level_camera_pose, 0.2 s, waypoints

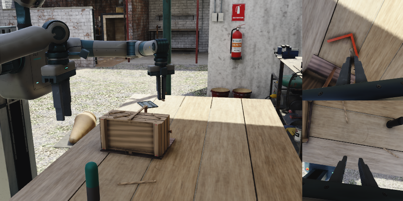R -284 300 942, 1 100 0, -22 1 -98, 36. L 45 401 1523, 0 100 1, 94 0 34, 11. Base. Camera 1329, 0 26 96, 100 2 0
R429575485501600500478501402036 L511600631500600501594500534011 B500500500

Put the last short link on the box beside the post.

R428575483500600500477500403036 L507597615500600501593500536008
